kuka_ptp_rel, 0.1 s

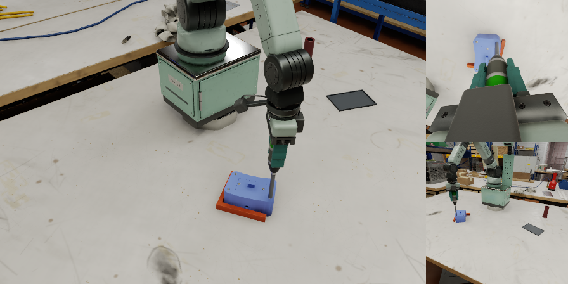R joints 19 34 4 109 -4 37 -66, 442 -157 205, 0 0 -100, 79 -61 0, 34. Camera 875 -688 816, -59 48 -65, 63 78 0

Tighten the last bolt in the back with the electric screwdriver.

PTP_REL {A1 -0.03, A2 0.07, A3 -0.01, A4 0.04, A5 -0.01, A6 -0.11, A7 0.04}
GRIP(0.0)
